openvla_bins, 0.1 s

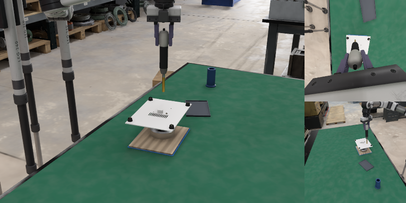R 40 -203 1325, 0 92 40, 100 3 -8, 34. Base. Camera 670, -1 -92 -40

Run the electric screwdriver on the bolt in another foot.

143 129 122 127 138 131 57 128 128 128
